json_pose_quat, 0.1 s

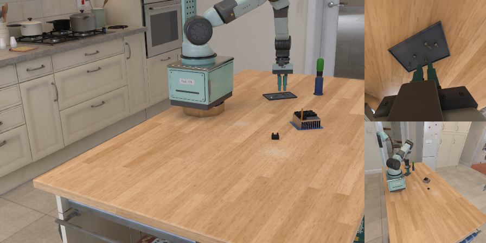R 260 338 51, 6 -13 -99, 90 44 0, 14. Camera 955 -1665 642, -51 79 -34, 85 53 -4
{"arm": {"position": [0.260, 0.338, 0.051], "rotation": [0.061, 0.528, 0.846, -0.038], "gripper": 0.014}}

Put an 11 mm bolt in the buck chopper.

{"arm": {"position": [0.262, 0.336, 0.049]}}
